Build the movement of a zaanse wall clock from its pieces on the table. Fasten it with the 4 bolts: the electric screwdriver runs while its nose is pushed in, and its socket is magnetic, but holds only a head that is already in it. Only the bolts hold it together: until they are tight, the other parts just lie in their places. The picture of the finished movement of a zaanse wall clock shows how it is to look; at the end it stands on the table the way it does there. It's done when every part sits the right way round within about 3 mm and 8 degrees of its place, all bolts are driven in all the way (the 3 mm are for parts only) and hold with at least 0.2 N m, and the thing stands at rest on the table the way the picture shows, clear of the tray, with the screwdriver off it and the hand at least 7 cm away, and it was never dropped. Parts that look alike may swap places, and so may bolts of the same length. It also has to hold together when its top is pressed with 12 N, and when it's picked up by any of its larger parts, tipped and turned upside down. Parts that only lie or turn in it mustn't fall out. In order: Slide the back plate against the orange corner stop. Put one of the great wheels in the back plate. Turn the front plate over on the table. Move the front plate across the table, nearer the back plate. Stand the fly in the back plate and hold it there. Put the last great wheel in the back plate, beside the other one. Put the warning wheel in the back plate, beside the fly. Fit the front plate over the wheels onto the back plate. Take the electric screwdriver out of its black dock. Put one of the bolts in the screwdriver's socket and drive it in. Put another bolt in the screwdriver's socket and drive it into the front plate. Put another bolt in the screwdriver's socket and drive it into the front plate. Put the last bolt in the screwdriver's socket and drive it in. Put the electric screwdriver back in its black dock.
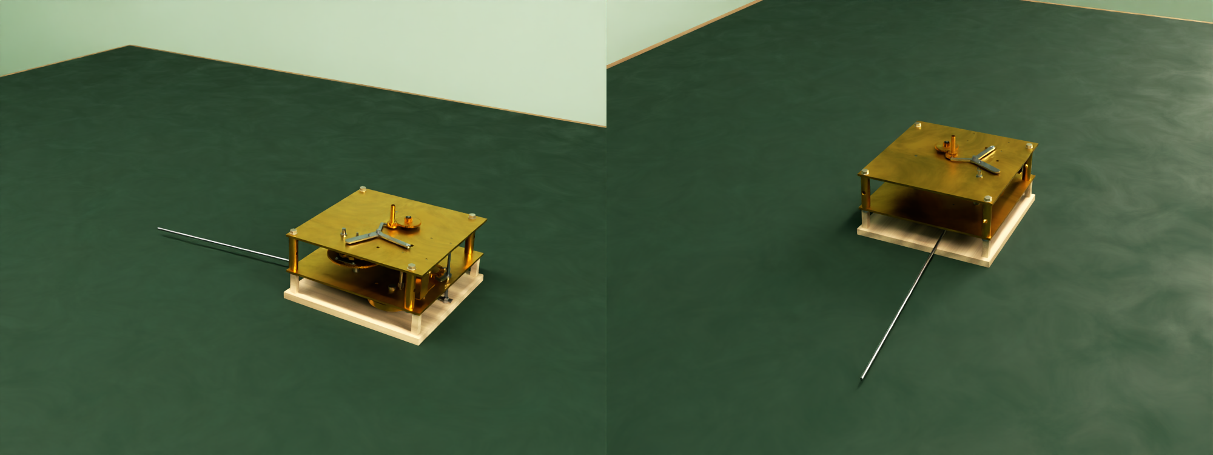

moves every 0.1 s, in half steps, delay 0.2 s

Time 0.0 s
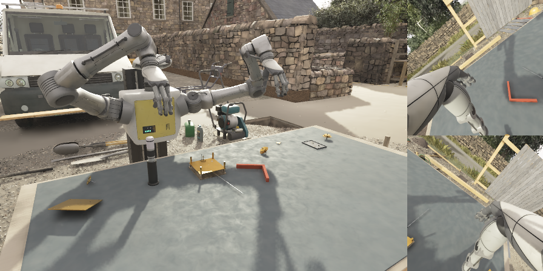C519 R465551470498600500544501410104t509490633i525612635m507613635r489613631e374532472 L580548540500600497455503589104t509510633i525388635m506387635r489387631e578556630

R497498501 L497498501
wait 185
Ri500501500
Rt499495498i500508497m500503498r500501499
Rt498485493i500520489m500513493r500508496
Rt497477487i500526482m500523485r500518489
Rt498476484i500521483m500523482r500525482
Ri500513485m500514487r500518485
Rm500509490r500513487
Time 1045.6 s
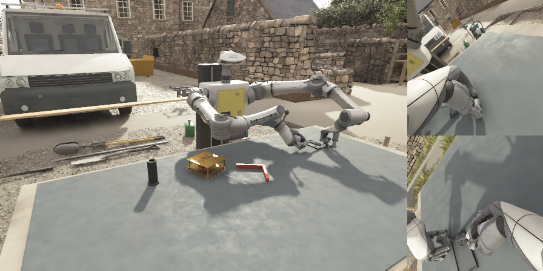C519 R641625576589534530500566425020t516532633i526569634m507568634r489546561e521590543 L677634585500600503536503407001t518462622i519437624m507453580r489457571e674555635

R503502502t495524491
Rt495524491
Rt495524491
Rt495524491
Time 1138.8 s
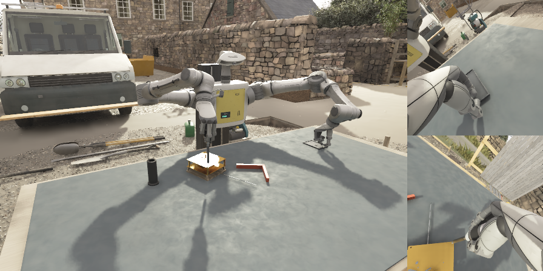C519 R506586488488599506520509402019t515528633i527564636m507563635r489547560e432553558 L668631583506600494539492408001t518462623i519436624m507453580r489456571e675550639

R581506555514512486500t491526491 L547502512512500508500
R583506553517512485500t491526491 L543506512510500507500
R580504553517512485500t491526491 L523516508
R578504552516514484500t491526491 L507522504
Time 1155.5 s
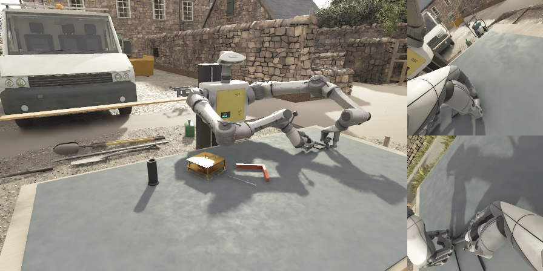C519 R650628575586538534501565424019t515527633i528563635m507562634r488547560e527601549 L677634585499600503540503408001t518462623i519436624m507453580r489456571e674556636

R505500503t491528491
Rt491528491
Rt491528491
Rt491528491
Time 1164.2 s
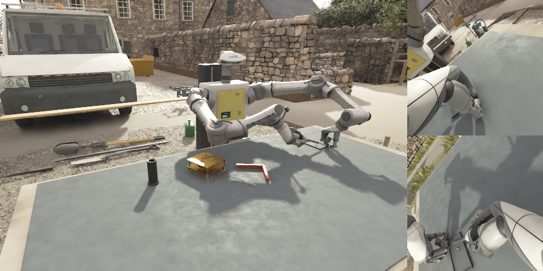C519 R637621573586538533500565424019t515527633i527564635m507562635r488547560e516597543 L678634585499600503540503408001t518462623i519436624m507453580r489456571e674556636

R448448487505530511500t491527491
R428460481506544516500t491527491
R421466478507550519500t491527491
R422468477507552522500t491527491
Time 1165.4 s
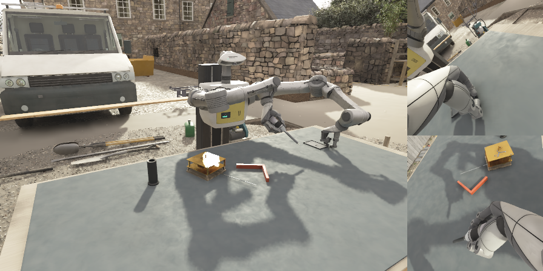C519 R596600558569565469428560465019t515527633i527564636m507562635r488547560e515555541 L678634585499600503540503408001t518462623i519436624m507453580r489456571e674556636

R420478468518552512500t491527491e454424518
R420476468519552511500t491527491e447428518
R419478467520552506500t491527491e441448513
R417480466521552504500t491527491e436464510
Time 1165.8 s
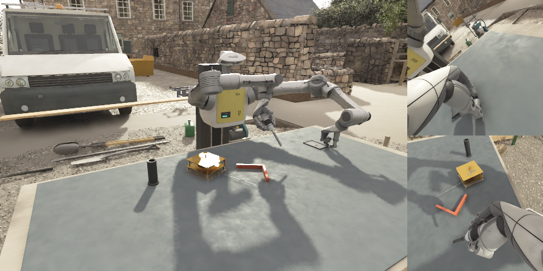C519 R579596552547576454415553501019t515527633i527564636m507563635r488547560e507536545 L678634586499600503540503408001t518462623i519436624m507453580r489456571e674555636

R420480465522552503500t491527491
R421480467522554503500t491527491
R420482465521554502500t491527491
R420482465522552500500t491527491e433512499
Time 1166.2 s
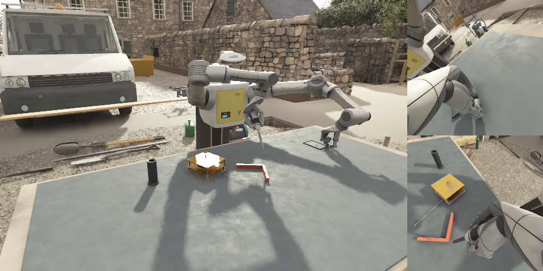C519 R561592546526584452421547540019t515527633i527564636m507563635r488547560e493528547 L678634586499600503540503408001t518462623i519437624m507453580r489456571e674555636

R420482465522552500500t491527491
R421482467520552499500t491527491
R420484465518550498500t491527491 Li500500499
R417484466518550495500t491527491
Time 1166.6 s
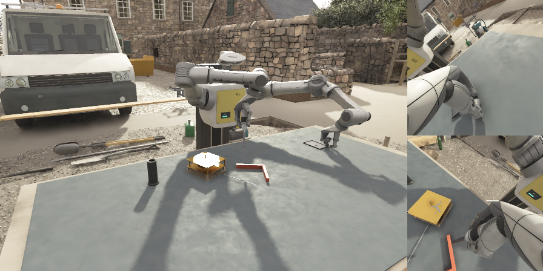C519 R545589540509591460444538573019t515527633i527564636m507563635r488547560e478530547 L678634586499600503540503408001t518462623i519436624m507453580r489456571e674555636

R415486465516550491500t491527491
R417488466513552487500t491527491
R419488467511552483500t491527491e419514528 Li499500501
R419488467509550482500t491527491
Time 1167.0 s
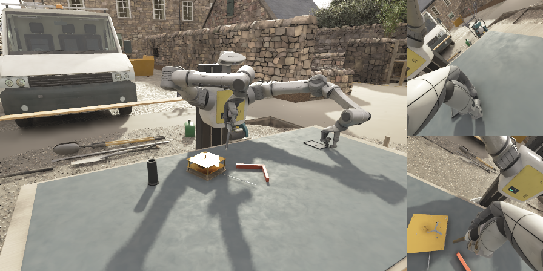C519 R528586533500596471477528593019t515527633i527564636m507563635r489547560e461534549 L677634585499600503540503408001t518462623i519437623m507453580r489456571e674555636

R419488470509550482500t491527491
R419490470509550482500t491527491
R420490468508550481500t491527491
R419490470508550481500t491527491
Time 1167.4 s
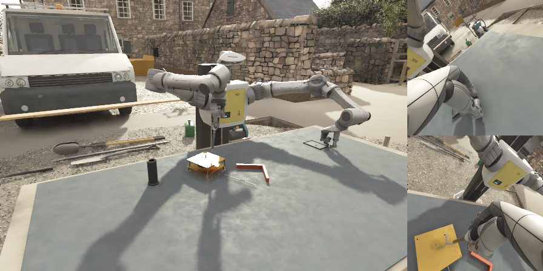C519 R512584527502598479517520597019t515527633i527564636m507562635r489547560e443538556 L677634586499600503540503408000t518462623i519437623m507453580r489456571e674555636

R416490470509550482500t491527491
R418492472509550482500t491527491 Li499499501
R427498473508546484500t491527491
R441506477504538486500t491527491
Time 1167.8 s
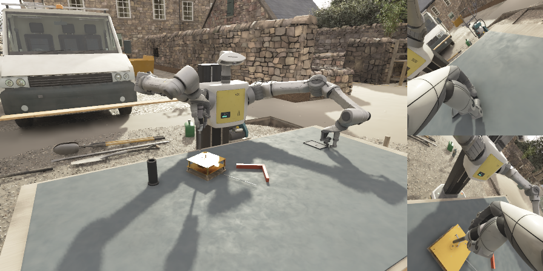C519 R496582520509598484553509584019t515527633i527564636m507562635r489547560e429542565 L677634586499600503540503408000t518462623i519437623m507453580r489456571e674555636

R466516487503522492500t491527491
R486522496501508498500t491527491
R498518499500502500500t491527491 Li499498501
R502510501t491527491
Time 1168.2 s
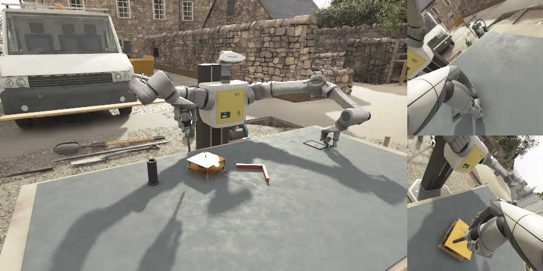C519 R484583514515598486574498567019t515527633i527564636m507562635r489547560e421544572 L677633586500600503540503408000t518462623i519437624m507453580r489456571e674555636

Rt491527491
Rt491527491
Rt491527491
Rt491527491
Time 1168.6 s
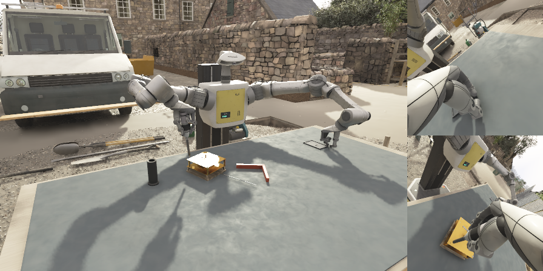C519 R484587514515598486575498566019t515527633i527564636m507562635r489547560e420545572 L677633585500600503539503408000t518462623i519437624m507453580r489456571e674555636

Rt491527491
Rt491527491
Rt491527491
Rt491527491
Rt491527491
Rt491527491
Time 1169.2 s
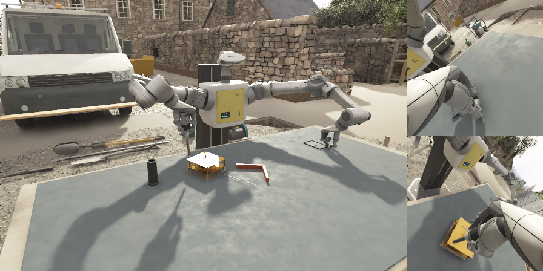C519 R484587514515598486575498566019t515527633i527564636m507562635r489547560e420545572 L677633585500600503540503408000t518462623i519437624m507453580r489456571e674555636

Rt491527491
Rt491527491 Li499498502
Rt491527491
Rt491527491
Rt491527491 Li499497501
Rt491527491
Rt491527491
Rt491527491
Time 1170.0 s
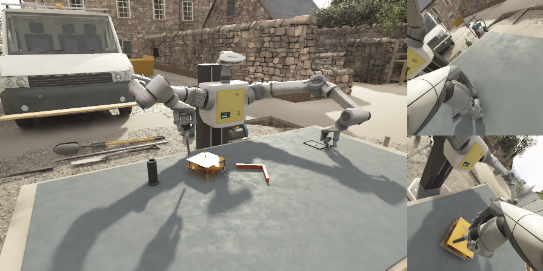C519 R484587514515598486575498566019t515527633i527564636m507562635r489547560e420545572 L677633585500600503540503408000t518462623i519437624m507453580r489456571e674555636

Rt491527491
Rt491527491
Rt491527491
Rt491527491
Rt491527491
Rt491527491
Rt491527491
Rt491527491
Rt491527491
Rt491527491
Rt491527491
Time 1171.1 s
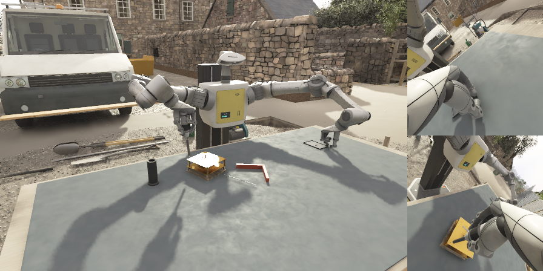C519 R484587514515598486575498566019t515527633i527564636m507562635r489547560e420545572 L677633585500600503540503408001t518462623i519437624m507453580r489456571e674555636

Rt491527491
Rt491527491
Rt491527491
Rt491527491
Rt491527491
Rt491527491
Rt491527491
Rt491527491
Rt491527491
Rt491527491
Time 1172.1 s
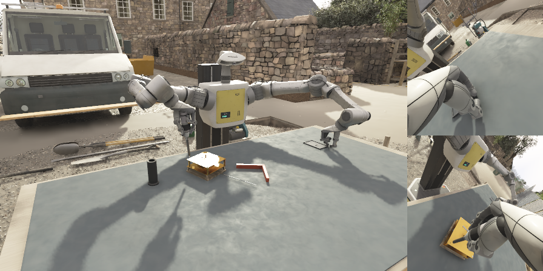C519 R484587514515598486575498566019t515527633i527564636m507562635r489547560e420545572 L677633585500600503540503408001t518462623i519437624m507453580r489456571e674555636

Rt491527491
Rt491527491
Rt491527491
Rt491527491
Rt491527491
Rt491527491
Rt491527491
Rt491527491
Rt491527491
Rt491527491
Rt491527491
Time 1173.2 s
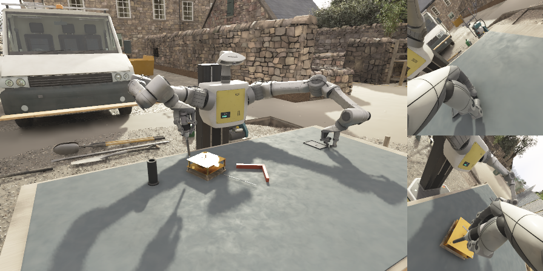C519 R484587514515598486575498566019t515527633i527564636m507562635r489547560e420545572 L677633585500600503540503408001t518462623i519437624m507453580r489456571e674555636

Rt491527491 Li499497502
Rt491527491
Rt491527491
Rt491527491
Rt491527491
Rt491527491
Rt491527491
Rt491527491
Rt491527491
Rt491527491
Rt491527491
Rt491527491 Li499497501
Rt491527491
Rt491527491
Rt491527491
Rt491527491
Rt491527491
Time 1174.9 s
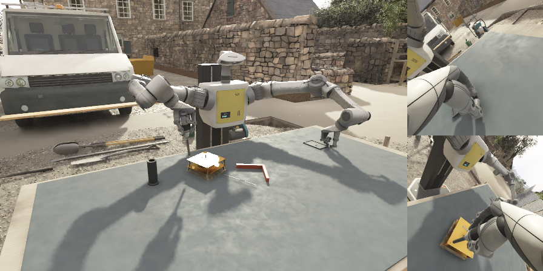C519 R484587514515598486575498566019t515527633i527564636m507562635r489547560e420545572 L677633585500600503540503408001t518462623i519437624m507453580r489456571e674555636

Rt491527491
Rt491527491
Rt491527491
Rt491527491
Rt491527491 Li499497502
Rt491527491m499496499
Rt491527491
Rt491527491
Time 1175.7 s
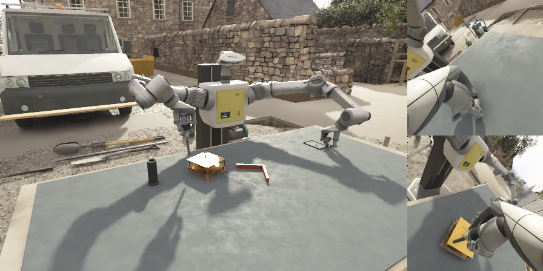C519 R484587514515598486575498566019t515527633i527564636m507562635r489547560e420545572 L677633585500600503540503408001t518462623i519437624m507453580r489456571e674555636

Rt491527491m500495498
Rt491527491
Rt491527491
Rt491527491
Rt491527491
Rt491527491
Rt491527491
Rt491527491
Rt491527491
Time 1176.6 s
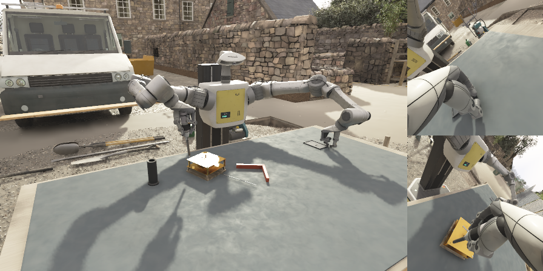C519 R484587514515598486575498566019t515527633i527564636m507562635r489547560e420545572 L677633585500600503540503408001t518462623i519437624m507453580r489456571e674555636

Rt491527491
Rt491527491i496482492
Rt491527491
Rt491527491
Rt491527491i494484493
Rt491527491i494484493
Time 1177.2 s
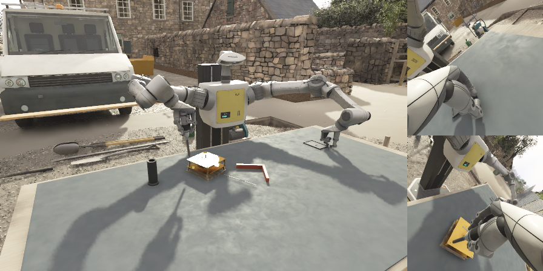C519 R484587514515598486575498566019t515527633i529563635m507562635r489547560e420545572 L677633585500600503540503408001t518462623i519437624m507453580r489456571e674555636

Rt491527491
Rt491527491i496482492
Rt491527491
Rt491527491
Rt491527491
Rt491527491
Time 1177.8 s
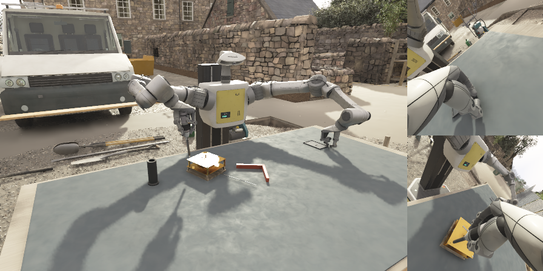C519 R484587514515598486575498566019t515527633i527564635m507562635r489547560e420545572 L677633585500600503540503408001t518462623i519437624m507453580r489456571e674555636

Rt491527491
Rt491527491
Rt491527491
Rt491527491
Rt491527491 Li499497501
Rt491527491
Rt491527491
Rt491527491
Rt491527491
Rt491527491
Rt491527491
Rt491527491
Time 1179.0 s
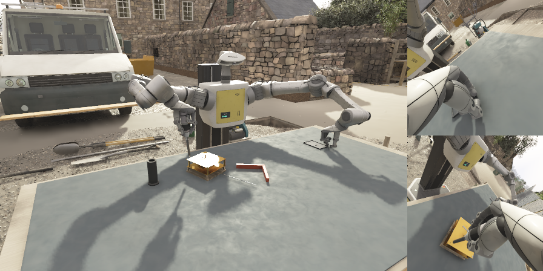C519 R484587514515598486575498566019t515527633i527564635m507562635r489547560e420545572 L677633585500600503540503408001t518462623i519437624m507453580r489456571e674555636

Rt491527491
Rt491527491
Rt491527491 Li499497502
Rt491527491
Rt491527491i496482493
R501498503t491527491
R501504503t491527491
R501510503t491527491
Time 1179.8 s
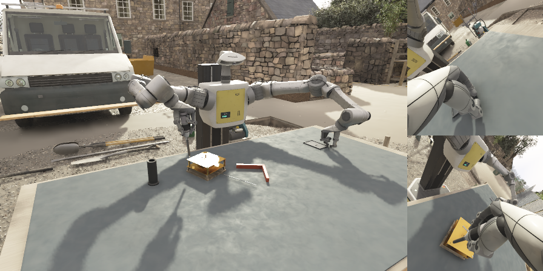C519 R484587514515598486575498566019t515527633i527564635m507562635r489547560e420545572 L677633585500600503540503408001t518462623i519437624m507453580r489456571e674555636

R501510503t491527491
R501506503t491527491
R501502503t491527491
R501500503t491527491
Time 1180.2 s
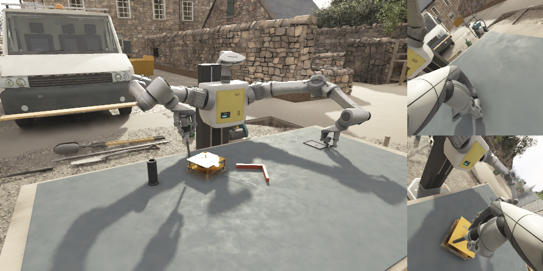C519 R484589514515598486575498566019t515527633i527564636m507562635r489547560e420545572 L677633585500600503540503408001t518462623i519437624m507453580r489456571e674555636

Rt491527491
R501498503t491527491
R501498503t491527491
Rt491527491
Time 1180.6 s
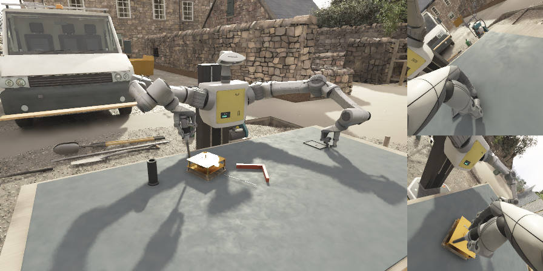C519 R484590514515598486575498566019t515527633i527564636m507562635r489547560e420546572 L677633585500600503540503408001t518462623i519437624m507453580r489456571e674555636

Rt491527491
Rt491527491
Rt491527491
Rt491527491
Rt491527491
Rt491527491
Rt491527491
Rt491527491
Rt491527491
Rt491527491
Rt491527491
Rt491527491
Rt491527491
Rt491527491
Rt491527491
Rt491527491
Rt491527491
Rt491527491
Rt491527491
Rt491527491
Rt491527491
Rt491527491
Rt491527491m500495497
Rt491527491
Rt491527491
Rt491527491
R499498502t491527491
R498498503t491527491
R498498503t491527491
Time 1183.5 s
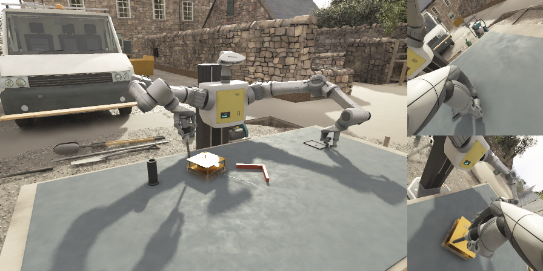C519 R484590514515598486575498566019t515527633i527564636m507562634r489547560e420546572 L677633585500600503540503408001t518462623i519437624m507453580r489456571e674555636

R496500502t491527491 Li499497501
Rt491527491m500495498
R498498503t491527491
R498496503t491527491
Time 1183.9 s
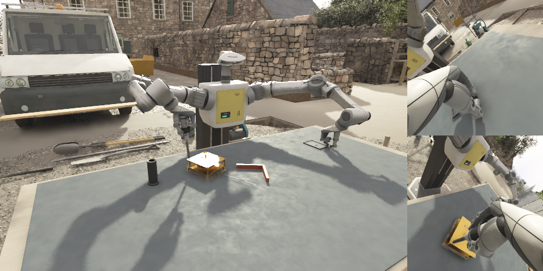C519 R483590514515598486575498566019t515527633i527564636m507562634r489547560e420546573 L677633585500600503540503408001t518462623i519437624m507453580r489456571e674555636

Rt491527491m499495498
R496496502t491527491
Rt491527491
Rt491526491
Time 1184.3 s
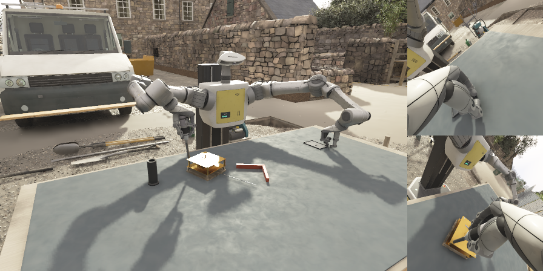C519 R483590514515598486575498566020t515527633i527564636m507563635r489547560e419546573 L677633585500600503540503408001t518462623i519436623m507453580r489456571e674555636

Rt491526491
Rt491526491
R502498501t491526491 Li499497502
Rt491526491
R503500502t491526491
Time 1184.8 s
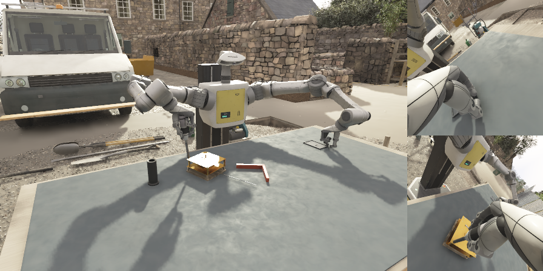C519 R483590514516598486575498566019t515527633i527564636m507563635r489547560e419546573 L677633585500600503540503408001t518462623i519436623m507453580r489456571e674555636

Rt491526491
R501498503499500502500t491526491
Rt491526491
Rt491526491
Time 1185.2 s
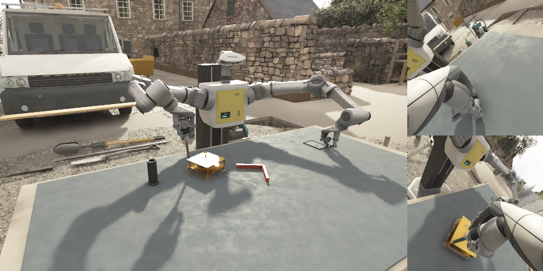C519 R483591514515598486575498566019t515527633i527564636m507563635r489547560e420546573 L677633585500600503540503408001t518462623i519437624m507453580r489456571e674555636

Rt491526491
Rt491526491
Rt491526491
Rt491526491
Rt491526491
Rt491526491
Rt491526491
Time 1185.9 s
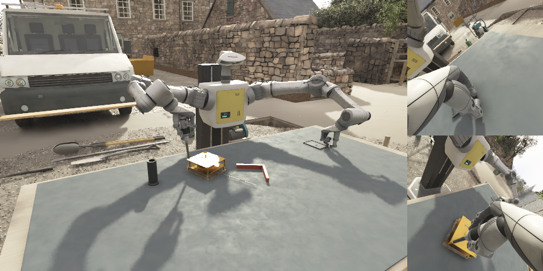C519 R483591514515598486575498566019t515527633i527564636m507563635r489547560e420546573 L677633585500600503540503408001t518462623i519437624m507453580r489456571e674555636

Rt491526491
Rt491526491
Rt491526491
Rt491526491
Rt491526491
Rt491526491
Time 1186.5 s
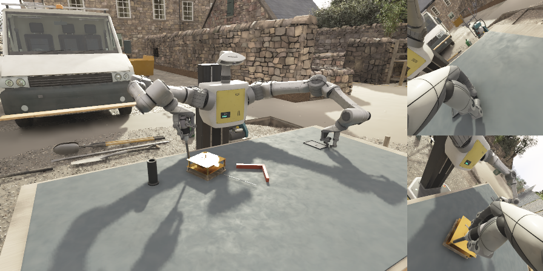C519 R483591514515598486575498566019t515528633i527564636m507563635r489547560e420546573 L677633585500600503540503408001t518462623i519437624m507453580r489456571e674555636

Rt491526491i495482492
Rt491526491
Rt491526492m500494498
Rt491526492i497481492
Rt491526492
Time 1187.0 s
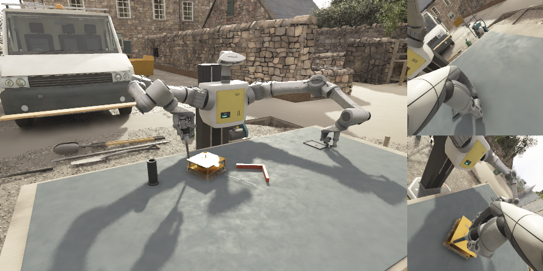C519 R483591514515598486575498566020t515527633i526564636m507563635r489547560e420546573 L677633585500600503540503408001t518462623i519437624m507453580r489456571e674555636

Rt491526491
Rt491526491i495482492
Rt491526491
Rt491526491
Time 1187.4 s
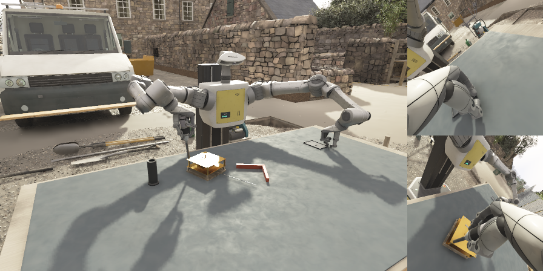C519 R483591514515598486575498566019t515528633i528564635m507563635r489547560e420546573 L677633585500600503540503408001t518462623i519437624m507453580r489456571e674555636

Rt491526491
Rt491526491
Rt491526491
Rt491526491
Rt491526491
Rt491526491
Rt491526491
Rt491526491
Rt491526491
Rt491526491
